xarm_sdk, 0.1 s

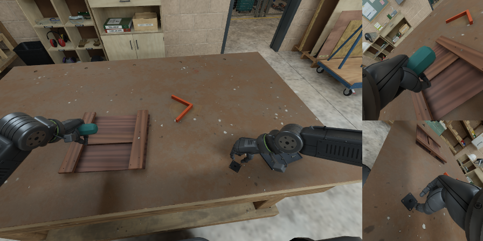R 391 -255 41, 0 0 -100, 51 86 0, 11, tips 13 23 104, 13 56 106, 5 36 62, -8 34 55, -18 33 50. L 490 277 126, 0 -8 -100, -99 12 -1, 0, tips 14 -25 105, 17 -31 98, 5 -36 69, -8 -32 66, -20 -31 65. Base. Camera 131 -9 594, 65 -8 -76, -12 -99 0
right.set_servo_cartesian([391.5, -255.0, 41.0, 179.9, -0.1, 149.6])
right.set_gripper_position(112)
right.move_thumb(12.6, 22.7, 104.4)
right.move_index(12.9, 55.8, 105.6)
right.move_middle(4.8, 36.0, 62.2)
right.move_ring(-8.2, 33.7, 55.2)
right.move_little(-18.1, 33.0, 49.8)
left.set_servo_cartesian([490.0, 276.8, 125.7, -179.6, -4.8, -96.8])
left.set_gripper_position(0)
left.move_thumb(14.2, -24.9, 104.9)
left.move_index(16.5, -30.8, 98.2)
left.move_middle(4.9, -36.2, 68.7)
left.move_ring(-8.4, -32.0, 66.4)
left.move_little(-19.9, -31.1, 64.8)
base.move(0.0, 0.0, 0.0)

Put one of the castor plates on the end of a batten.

right.set_servo_cartesian([383.6, -252.0, 23.5, 179.9, -0.2, 149.6])
right.set_gripper_position(106)
right.move_index(12.5, 55.0, 104.9)
right.move_middle(4.7, 36.1, 62.4)
right.move_ring(-8.3, 33.9, 55.1)
right.move_little(-17.9, 33.1, 49.0)
left.set_servo_cartesian([489.8, 276.9, 127.1, -179.6, -4.7, -96.8])
left.move_thumb(17.2, -46.2, 98.8)
left.move_index(19.4, -16.5, 87.7)
left.move_middle(5.1, -36.9, 62.4)
left.move_ring(-8.7, -33.9, 55.0)
left.move_little(-18.0, -33.2, 50.2)
base.move(0.0, 0.1, 0.0)
